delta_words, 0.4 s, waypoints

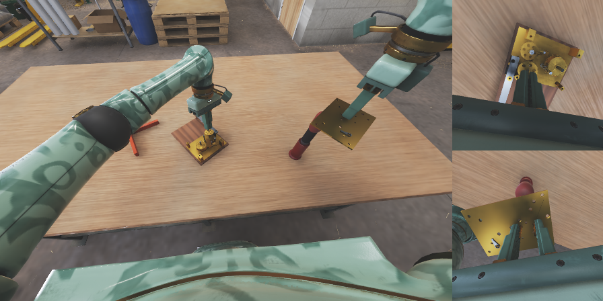R 296 244 269, 0 100 0, 73 0 68, 25. L -68 429 387, 3 98 -21, -65 -14 -75, 2. Base. Camera 507, 0 84 54, 100 0 0

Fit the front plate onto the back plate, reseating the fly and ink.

R up 1 tipaway 0 close 25 L down 3 near 1 tipaway 0 close 2 B500500500
